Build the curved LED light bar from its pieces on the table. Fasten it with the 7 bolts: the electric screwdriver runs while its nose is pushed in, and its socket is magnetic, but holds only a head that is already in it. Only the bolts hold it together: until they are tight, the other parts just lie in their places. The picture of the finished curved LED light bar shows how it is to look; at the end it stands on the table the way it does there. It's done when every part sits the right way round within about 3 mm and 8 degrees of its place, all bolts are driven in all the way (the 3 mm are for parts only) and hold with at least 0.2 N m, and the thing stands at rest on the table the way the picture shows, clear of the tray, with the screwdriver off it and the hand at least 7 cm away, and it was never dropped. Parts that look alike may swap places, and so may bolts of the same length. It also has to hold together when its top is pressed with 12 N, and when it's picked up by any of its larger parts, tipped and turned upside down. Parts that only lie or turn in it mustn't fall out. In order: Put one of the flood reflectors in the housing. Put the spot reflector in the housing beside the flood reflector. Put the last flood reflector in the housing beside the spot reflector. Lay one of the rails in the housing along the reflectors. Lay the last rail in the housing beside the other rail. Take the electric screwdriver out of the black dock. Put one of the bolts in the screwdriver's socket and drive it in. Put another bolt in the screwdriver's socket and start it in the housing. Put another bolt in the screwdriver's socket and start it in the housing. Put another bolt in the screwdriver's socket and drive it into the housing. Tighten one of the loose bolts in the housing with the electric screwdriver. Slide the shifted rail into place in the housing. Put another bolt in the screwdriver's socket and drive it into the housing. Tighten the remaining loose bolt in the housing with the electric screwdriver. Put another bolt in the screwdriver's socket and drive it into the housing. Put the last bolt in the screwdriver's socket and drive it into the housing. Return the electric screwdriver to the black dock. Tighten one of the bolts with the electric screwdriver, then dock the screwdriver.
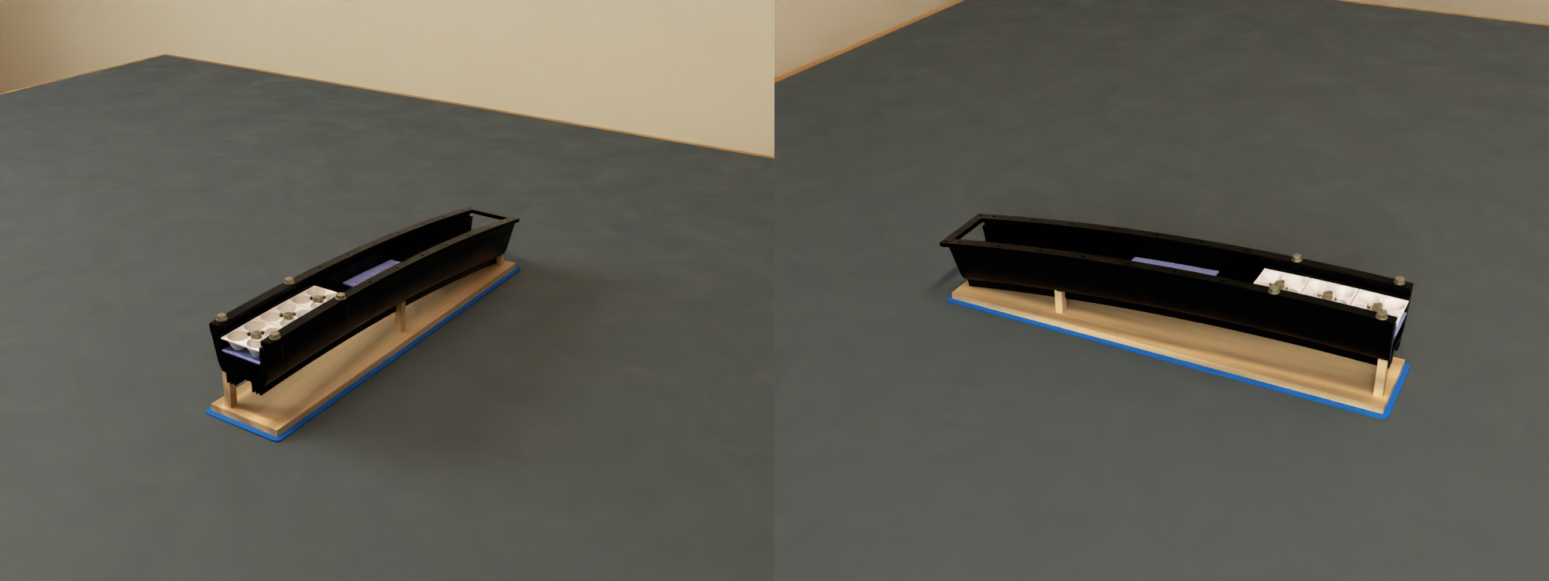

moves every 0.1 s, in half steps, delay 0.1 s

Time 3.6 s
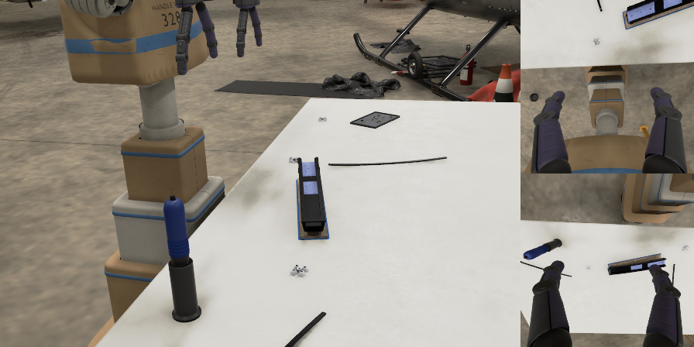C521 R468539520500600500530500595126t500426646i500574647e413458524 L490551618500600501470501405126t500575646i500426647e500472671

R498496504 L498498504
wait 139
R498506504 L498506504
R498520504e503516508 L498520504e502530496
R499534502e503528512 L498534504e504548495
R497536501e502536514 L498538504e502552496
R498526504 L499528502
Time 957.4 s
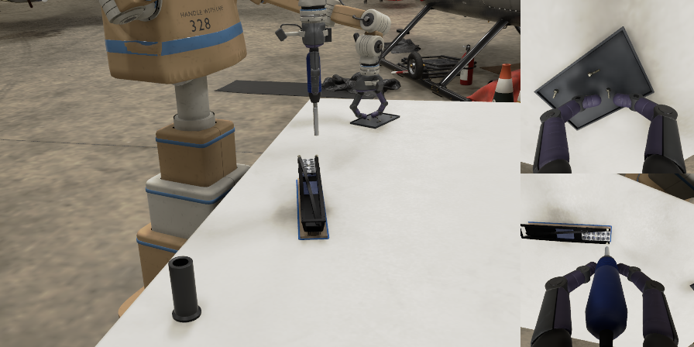C521 R527571588499600496504504600026t500478646i500521646e473490587 L580629706501600500404501472015t500516630i500484631e548545746

L496484498
hold
hold
L497496501
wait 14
Rt500516494
hold
hold
hold
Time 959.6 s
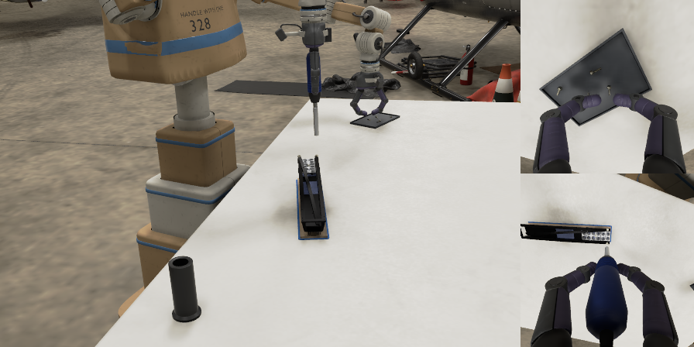C521 R527571588499600496504504600026t500478646i500521646e473490587 L580627706501600500404501472015t500516630i500484631e549543746

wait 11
L495486498500496500500e504488495
L493476497500492500500e507478499
L492478499500492500500
L494488499500496500500
hold
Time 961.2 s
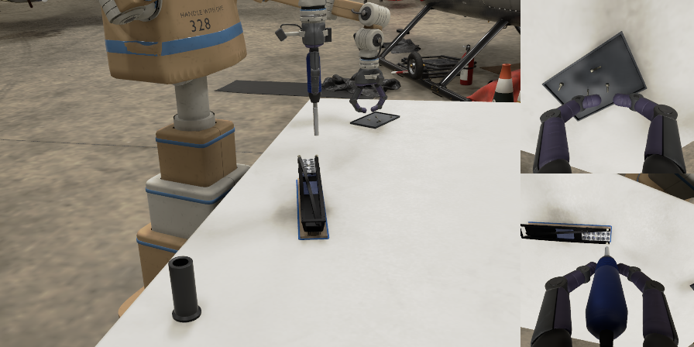C521 R527571588499600496505504600026t500478646i500521646e473490587 L580624706501600500405501468015t500516630i500484631e550540747

hold
L496496498
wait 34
L496500500t500498500i500501500
L496514500500504500500t500499500e502498490
L496526500500506500500
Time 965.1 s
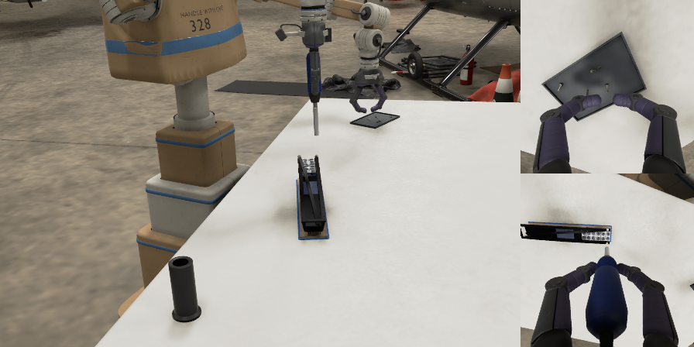C521 R527571588499600496504504600026t500478646i500521646e473490587 L580625706500600500405500469014t500515630i500485631e550540747

L496526500500506500500
L494520499
L496508500
hold
hold
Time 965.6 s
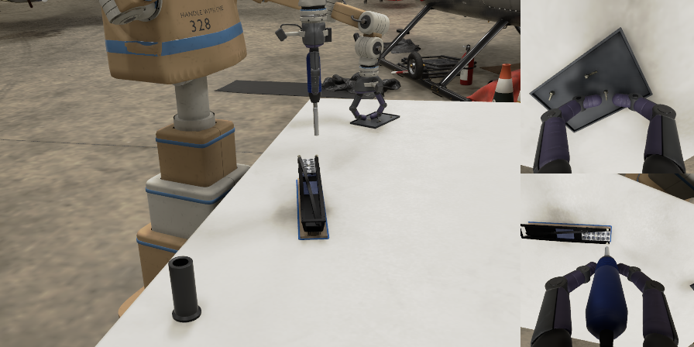C521 R527571588499600496504504600026t500478646i500521646e473490587 L579630706500600500404500471013t500515630i500485631e550542746

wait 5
L496498500
L497500501
L497502501
hold
L498500499
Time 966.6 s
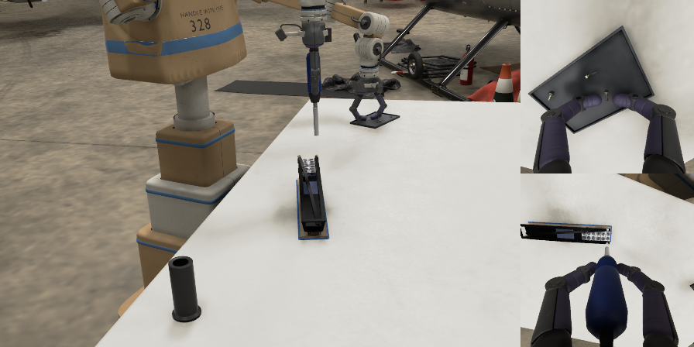C521 R527571588499600496504504600026t500478646i500521646e473490587 L580631706500600500404500471013t500515630i500485630e550542746

hold
L496500500
L496500500
Li500500501
hold
Lt500501501
Le497510492
hold
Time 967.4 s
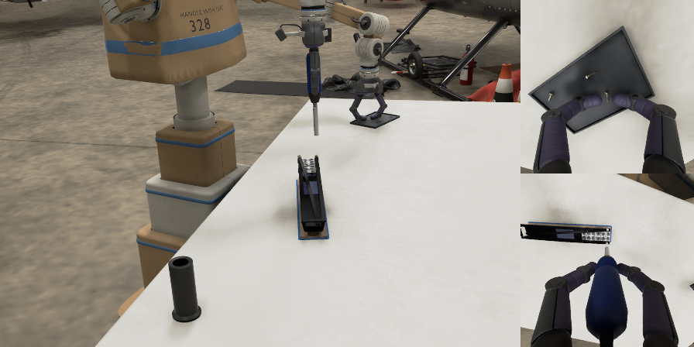C521 R527571588499600496504504600026t500478646i500521646e473490587 L580631706500600500404500471013t500515629i500486630e550542745

hold
Lt500498501i500502501
Lt500499499i500503499
Lt500497499i500505498
Lt500497499
Li500503499
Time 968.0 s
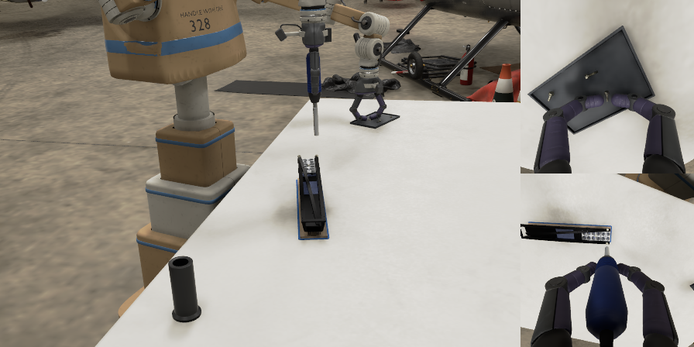C521 R527571588499600496504504600026t500478646i500521646e473490587 L580631706500600500404500471008t500513629i500489629e549544745

hold
Lt500499500i500502500
Lt500499500i500502500
Ri500476489 Lt500498500i500502500
Li500502500
hold
Ri500476490 Lt500499501i500502500
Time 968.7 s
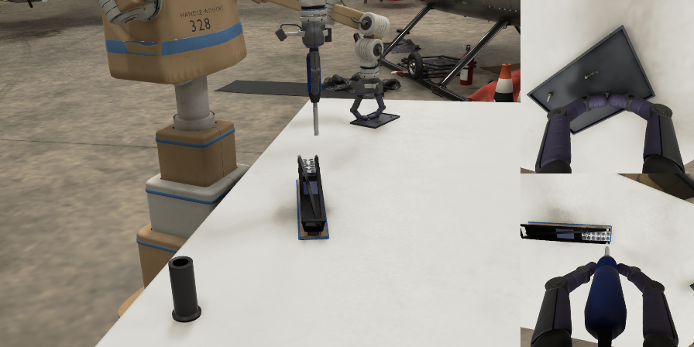C521 R527571588499600496504504600026t500478646i500520646e473490587 L580631706500600500404500471000t500509628i500493628e549544745

Lt500498501
Lt500498500
Li500503499
hold
hold
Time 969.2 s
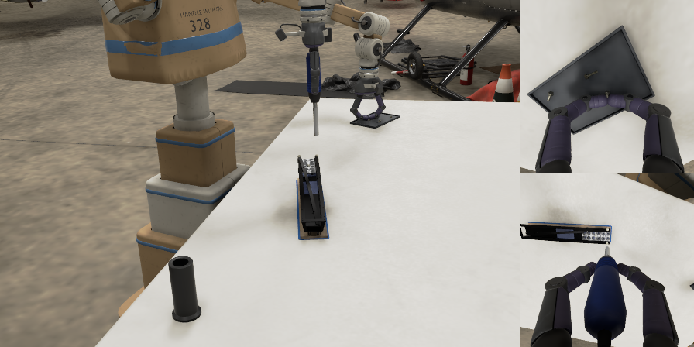C521 R527571588499600496505504600026t500478646i500520646e473490587 L580631706500600500404500471000t500508629i500494629e549544745

hold
Li500502500
L498496499t500499500i500501500
Lt500500501
Lt500498499i500503498
L496498500
Li500504498
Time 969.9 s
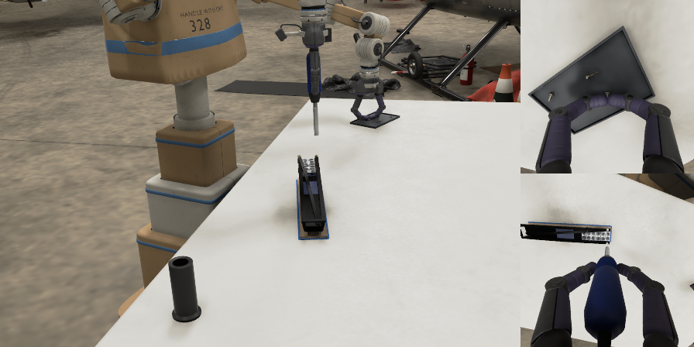C521 R527571588499600496504504600026t500478646i500520646e473490587 L580631706500600500404500471000t500508629i500494629e549543745

hold
hold
L496500500
hold
Li500504499
L496498500
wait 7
Le490528489
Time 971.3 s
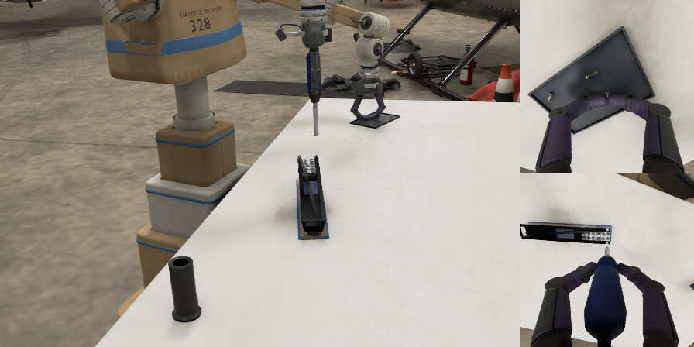C521 R527571588499600496504504600026t500478646i500520646e473490587 L580631706500600500404500471000t500508629i500494629e549544745

hold
Li500504498
L496500500t500497499
Lt500493496i500511493
Lt500488493i500518488
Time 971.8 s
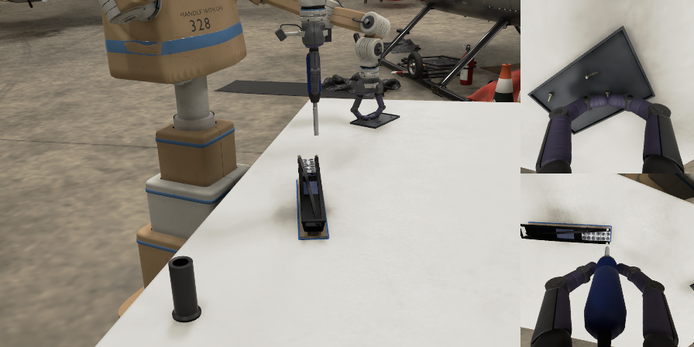C521 R527571588499600496505504600026t500478646i500520646e473490587 L580631706500600500404500471000t500508629i500494629e548547745

L496498500t500488492i500518487
L497494501i500519487
L497490501t500487492i500520486
L496486500t500487491i500520485
L496480498i500521484e508482497
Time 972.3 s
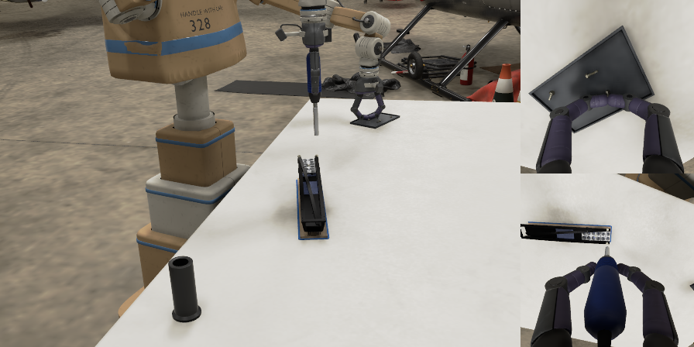C521 R527571588499600496504504600026t500478646i500520646e473490587 L580630706500600500404500471000t500507629i500494630e548547745

L496476498t500487490i500521483
L496480500t500486490i500522482
Lt500486489i500523481
hold
hold
hold
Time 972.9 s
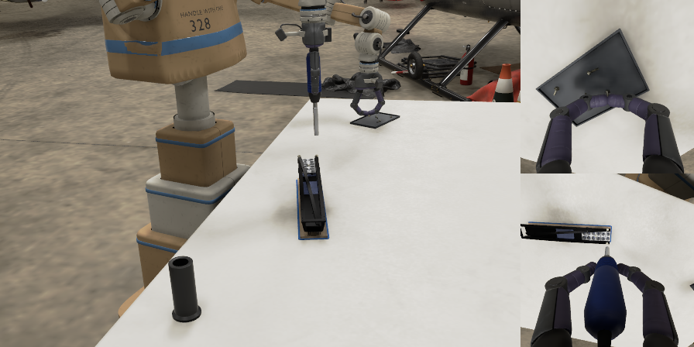C521 R527571588499600496505504600026t500478646i500520646e473490587 L579627706500600500404500471000t500507629i500494630e549544746

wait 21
Ri500477490
hold
hold
hold
hold
hold
hold
hold
hold
hold
hold
hold
Lt500486490
hold
hold
hold
Li500523480
hold
hold
hold
hold
hold
hold
hold
L494496495498502499500e504492495
L488494488496504500500
L478492475489506504500e504492502
L465494460484510506500e502490505
L456494447478512505500
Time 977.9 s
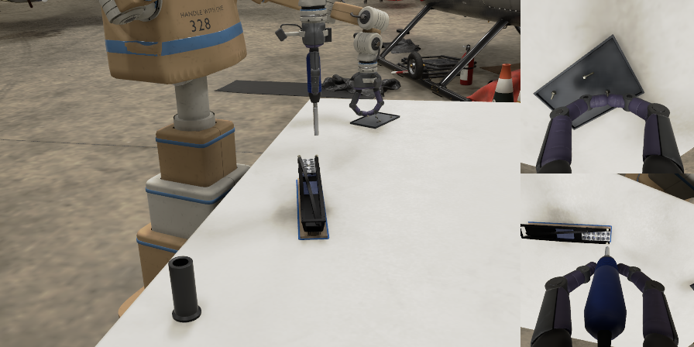C521 R527571588499600496505504600026t500478646i500520646e473490587 L577627703499600496404498473000t500507629i500494630e549543747

L453492444475514506500
L452494441475516506500
L452494436473516505500
L452494436473514505500
L453494439473514505500
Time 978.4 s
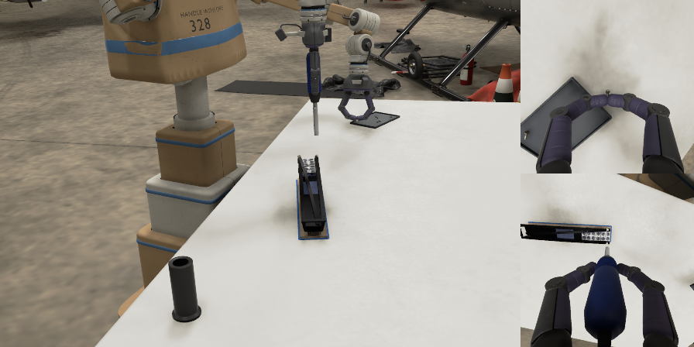C521 R527571588499600496504504600026t500478646i500520646e473490587 L566626688493597477401490487000t500507629i500494630e548545750

L451494438474514504500
L452492441472514503500
R495496502503502499500 L450492440472514503500
R491496505505502498500 L453494444473514501500
R486502511511506496500 L451494443473514501500
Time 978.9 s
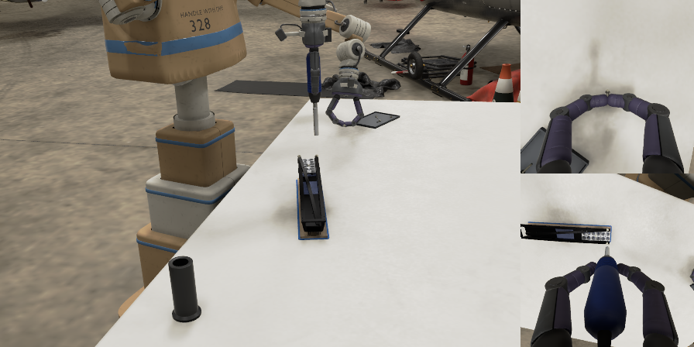C521 R527571588499600496505504600026t500478646i500520646e472490587 L554625672485589456401485503000t500507629i500494630e545551751

R479506521518510495500 L451494443471512500500t500489492i500520484
R477510527525512494500 L454494442471512500500t500491494i500516487
R476510529529514494500 L455494440471512500500t500494496i500513490
R475510530531514494500 L452494436471512500500t500496498i500509493e487526485
R475508530528514495500 L454496437472510498500t500499500i500506496
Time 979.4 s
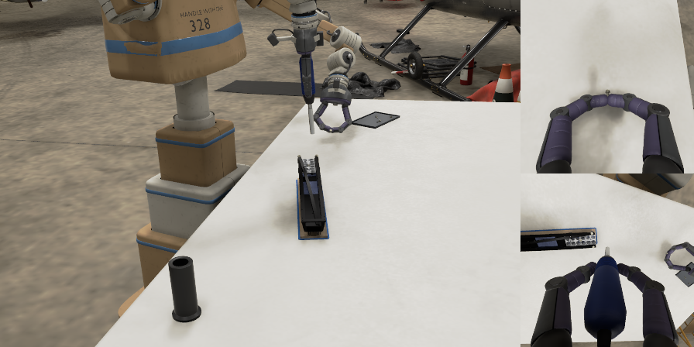C521 R523574594505599513514487598026t500478646i500520646e466493574 L542623656479576439402487518000t500507629i500495630e541558750

R477510531530514496500 L451494438470510498500i500504496
R477512531529514498500 L452492441471508496500
R480514530529514498500 L453494444471508496500i500505496
R482516529529514498500 L454496442470508498500t500497499i500507495
R487526534525510498500 L463506455477506498500i500508495
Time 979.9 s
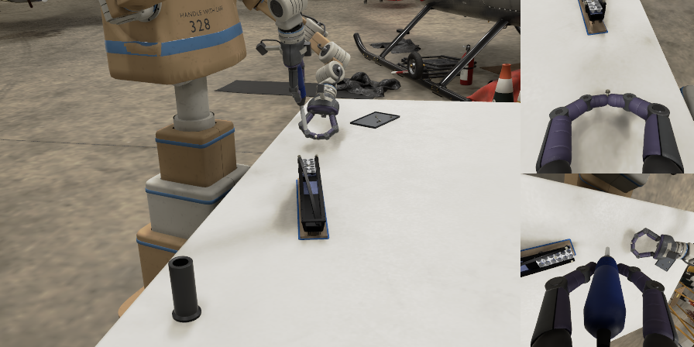C521 R518578603512592539526460588026t500478646i500520646e456505559 L529622638473557422405496530000t500508629i500494630e535568744

R491540540516506498500 L477518474486504498500t500496498
R497554545509502500500 L487526490i500509494
R504560544i500477491 L496526498t500495498i500510493
R509558539 L498522504t500495497
R507550532 L498516504t500494497i500511492
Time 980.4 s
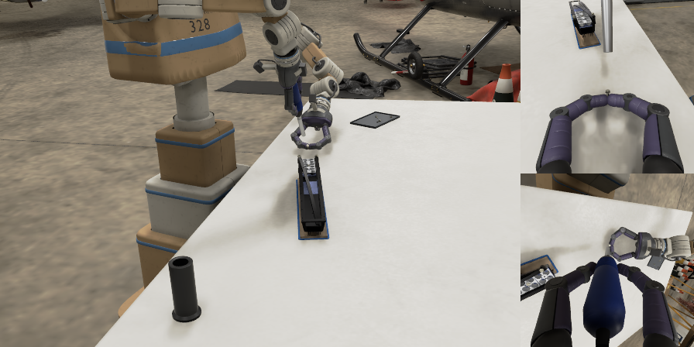C521 R517589612513587547529451582026t500478646i500520646e457515559 L525627632472550418405500533000t500507630i500494630e531571741

R505536522e519518517 L499508502i500512491
R502528514 Lt500495498i500511493e503496493
R501518512 Lt500498499i500507495
R500514509 L497498503i500506496
hold
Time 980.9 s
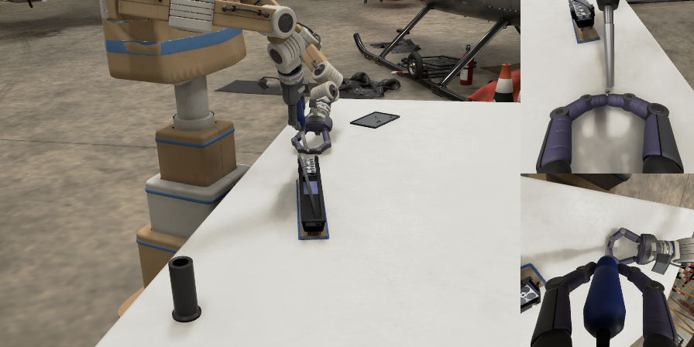C521 R519600618513587547529451582026t500478646i500520646e461521562 L525630633472550418405500532000t500507630i500495630e531572740

hold
hold
L498496499
hold
hold
hold
hold
hold
hold
hold
hold
hold
hold
hold
hold
hold
hold
hold
Rt500517494
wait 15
Lt500499500
hold
hold
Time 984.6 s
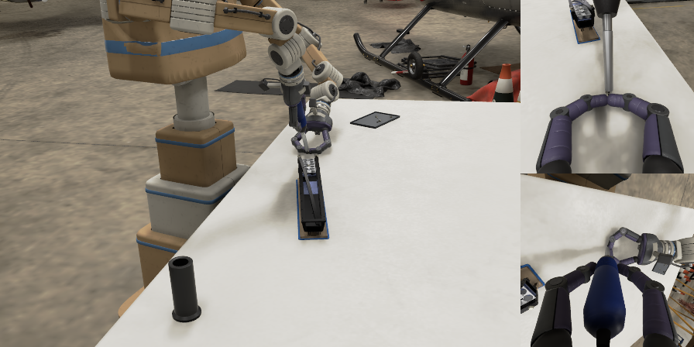C521 R520600618513587547529451582026t500478646i500520646e462521563 L525629633472550418405500532000t500507630i500495630e531572740

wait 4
R499498502
R502496501
R502496501 Lt500498499
Li500507495
Li500508494
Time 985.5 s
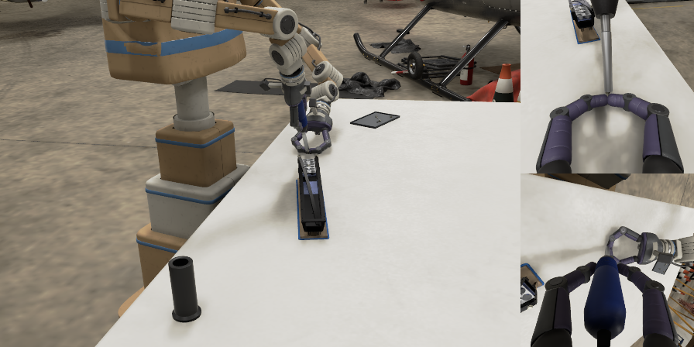C521 R520600618513587547529451582026t500478646i500520646e462521563 L525629633472550418405500532000t500507630i500495630e531572740

Lt500497498
Lt500496498i500509493
Li500510493
Lt500495497i500511492
hold
Lt500494497i500512491
Li500513491
Lt500493496i500513490
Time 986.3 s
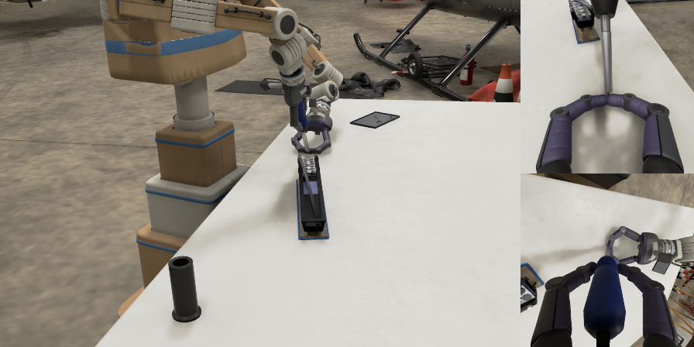C521 R520600618513587547529451582026t500478646i500520646e462521563 L525629633472550418405500532000t500507630i500495630e531572740

hold
Lt500496498i500509493
Lt500498500i500506496
hold
hold
Lt500498499i500507495
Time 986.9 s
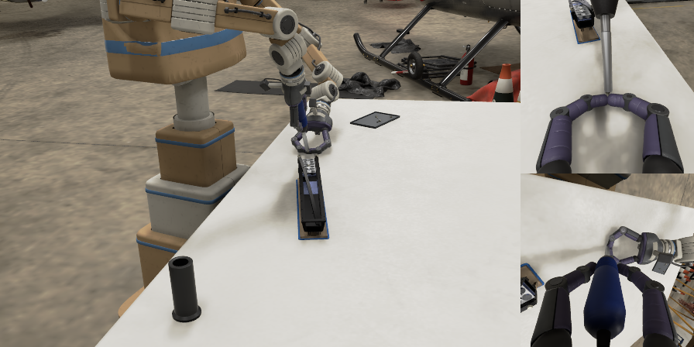C521 R520600618513587547529451582026t500478646i500520646e462521563 L525629633472550418405500532000t500507630i500495630e531572740

Lt500497498i500508494
hold
Lt500496498i500509493
Li500510493
Lt500495497i500511492
hold
Lt500494497i500512491
Li500513490
Lt500493496
Li500514489
Lt500492495i500515488
Li500516488
Lt500491495i500516487
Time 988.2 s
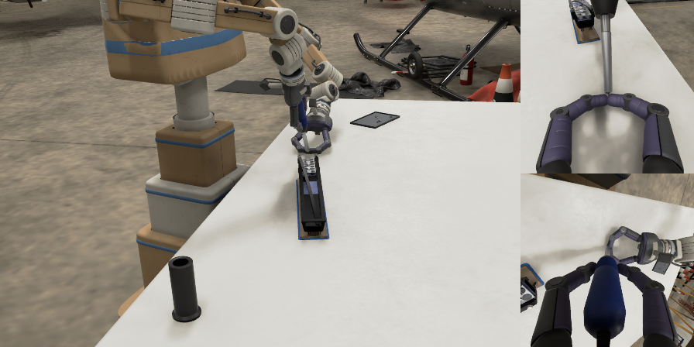C521 R520600618513587547529451582026t500478646i500520646e462521563 L525629633472550418405500532000t500507630i500495630e531572740

Lt500494496i500513490
Lt500496498i500509493
Lt500498499i500506495
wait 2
Li500507495
Ri500478491 Lt500497499i500508494
Li500509494
Lt500496498i500510493
hold
Lt500495498i500511492
Lt500494497i500512491
hold
Li500513490
R500496500 Lt500493496i500514489
Li500515489
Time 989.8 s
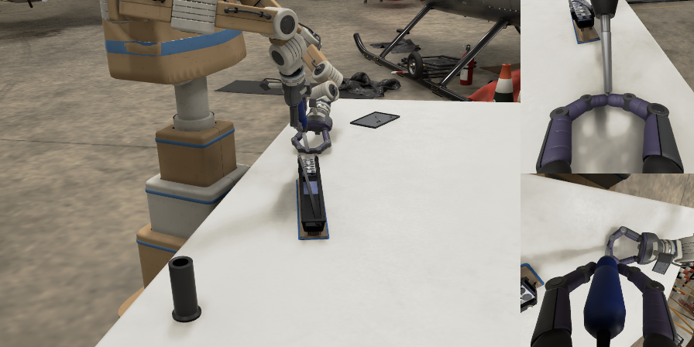C521 R520600618513587547529451582026t500478646i500520646e462521563 L525629633472550418405500532000t500507630i500495630e531572740

R500494500 Lt500492495i500515488
R500494500 Li500516488
Lt500491495i500517487
Lt500491494i500517486
Lt500490494i500518486
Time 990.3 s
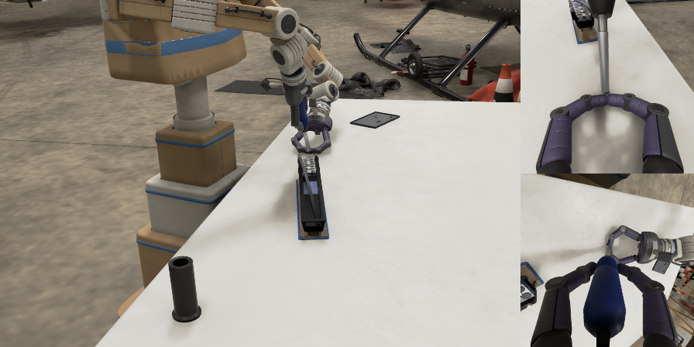C521 R521600618513587547529451582026t500478646i500520646e462521563 L525629632472550418405500532000t500507630i500495630e531572740

Li500519485
Li500518486
Lt500493496i500514489
Lt500496498i500511492
Lt500498500i500507495
Lt500499500i500506495
hold
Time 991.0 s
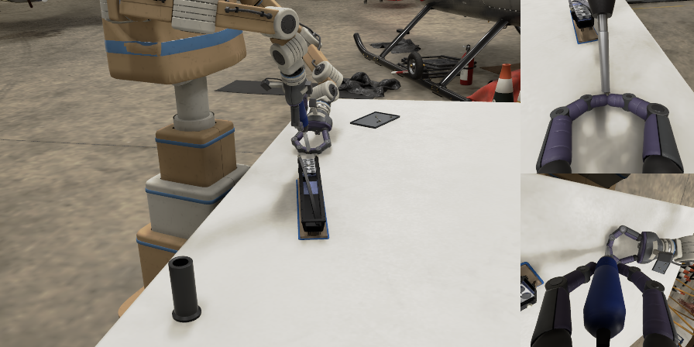C521 R521600618513587547529451582026t500478646i500520646e462521563 L525629632472550418405500532000t500507630i500495630e531572740

hold
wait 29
R496496500
R495494498
hold
hold
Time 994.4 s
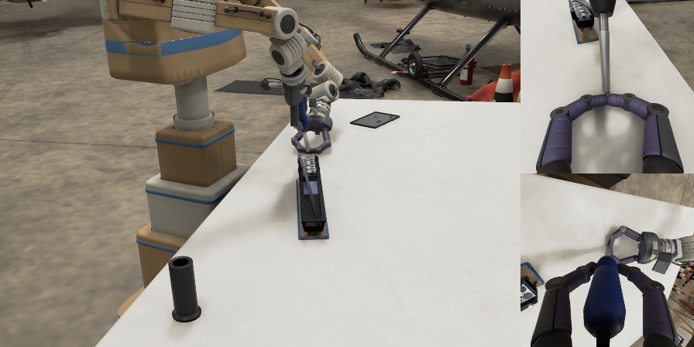C521 R520600618514587547529451582026t500478646i500520646e462521563 L525629633472550418405500532000t500507630i500495630e531572740

hold
hold
Rt500517493
hold
hold
hold
R497496501
hold
hold
hold
R497496501
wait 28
R497498501
R498500504
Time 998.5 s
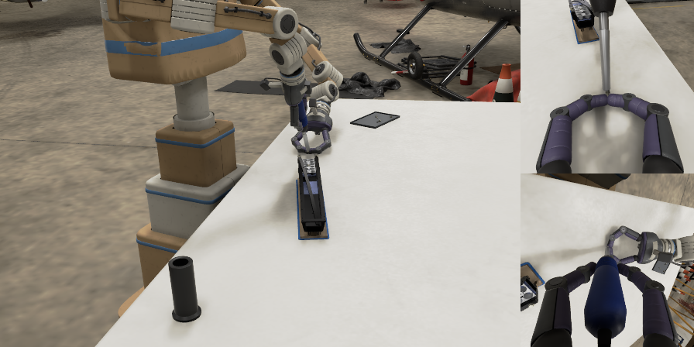C521 R520600618513587547529451582026t500478646i500520646e462521563 L525629632472550418405500532000t500507630i500495630e531572740

R499504506
R500506509
R500508509
Rt500517494i500478492 Lt500498499i500507494
Lt500497499i500508494
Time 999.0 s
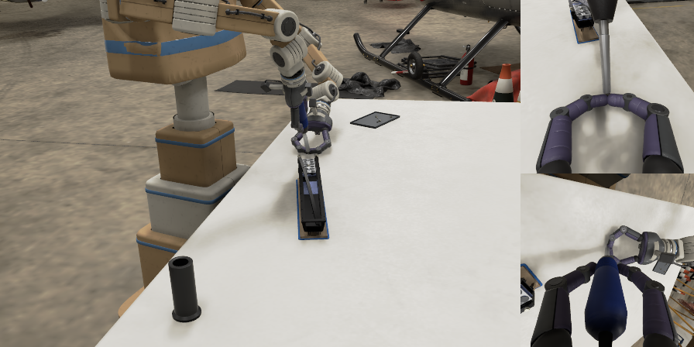C521 R521602619514587547529451582026t500478645i500520646e463522564 L525629633472550418405500532000t500507630i500494630e531572740

Lt500497499i500509494
R498502505
Li500510493
R498502505 Lt500496498
Lt500495498i500511492
R498502504
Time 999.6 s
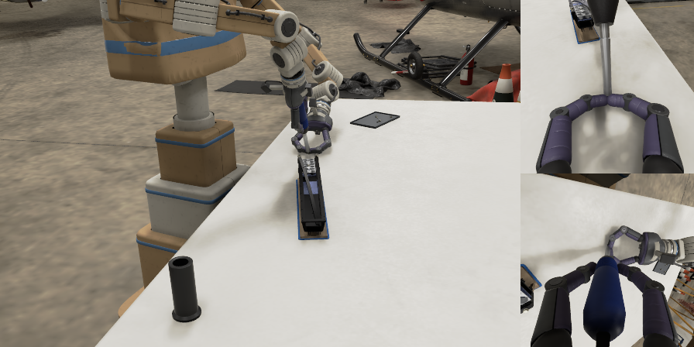C521 R521602619514587547529451582026t500478646i500520646e463523564 L525629633472550418405500532000t500507630i500494630e531572740

R498504504 Li500512491
Lt500497499i500510493
R496502505 Lt500499500i500507495
Lt500498500
L496498498
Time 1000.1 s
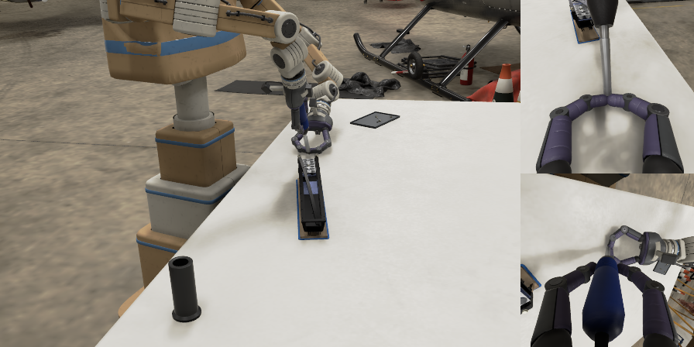C521 R521602619514587547529451582026t500478646i500520646e463523564 L525629633472550418405500532000t500508630i500494630e531571740

Lt500497499i500508494
Re499546506 Li500509494
Lt500496499i500510493
hold
Lt500495498i500511492
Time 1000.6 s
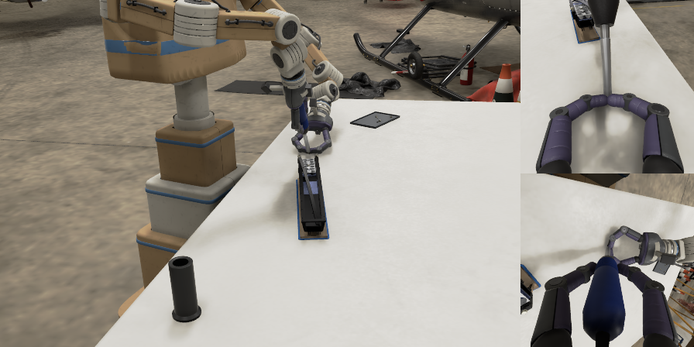C521 R521602619514587547529451582026t500478646i500520646e462528564 L525629633472550418405500532000t500507630i500494630e531571740

Li500512492
Li500513491
Lt500494497i500514490
hold
Lt500493497i500515489
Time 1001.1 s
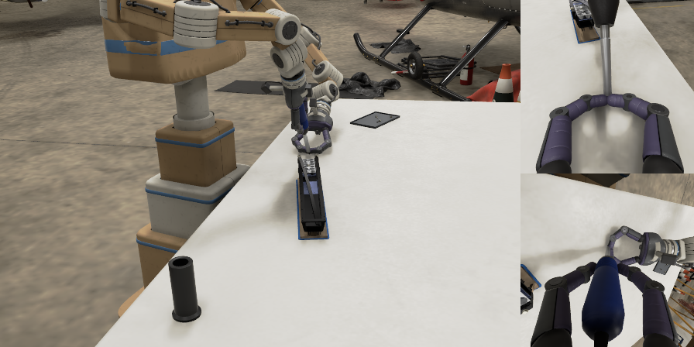C521 R521602619514587547529451582026t500478646i500520646e462528564 L525629633472550418405500532000t500507629i500494630e531571740

Lt500493496i500516488
Lt500492496
hold
Li500517487
Lt500491495
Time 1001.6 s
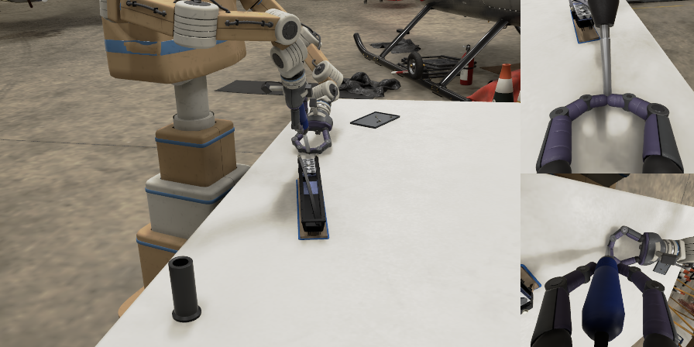C521 R521602619514587547529451582026t500478646i500520646e462528564 L525629633472550418405500532000t500507629i500494630e531571740

Li500518486
Li500519485
Lt500490494
Li500520484
hold
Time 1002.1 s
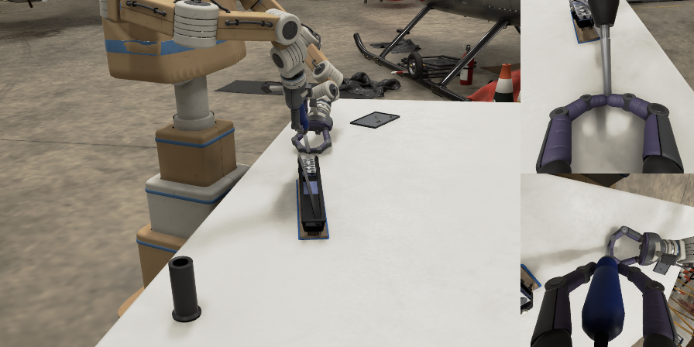C521 R521602619514587547529451582026t500478646i500520646e462528564 L525629633472550418405500532000t500507629i500494630e531571740

hold
hold
Li500519485
hold
hold
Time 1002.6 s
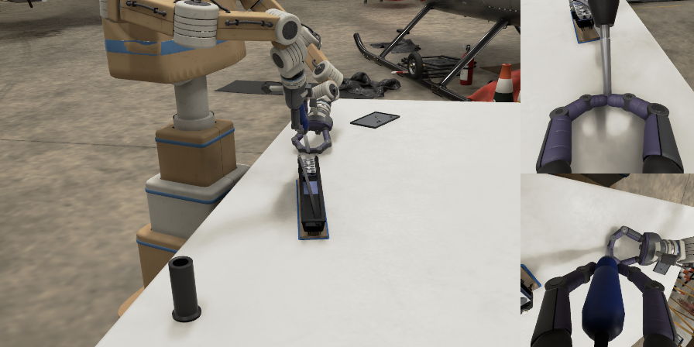C521 R521602619514587547529451582026t500478646i500520646e462528564 L525629633472550418405500532000t500507629i500494630e531571740

Lt500491495
hold
hold
hold
hold
